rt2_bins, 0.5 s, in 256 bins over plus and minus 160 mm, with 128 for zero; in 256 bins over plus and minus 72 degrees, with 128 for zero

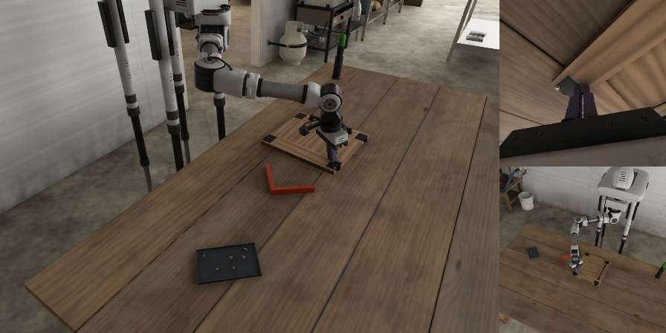R 823 -131 32, 12 17 -98, -83 56 0, 5. Base. Camera 1105 -1033 672, -45 66 -60, 83 56 0

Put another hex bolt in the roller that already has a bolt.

0 131 127 126 129 128 169 244 128 128 128
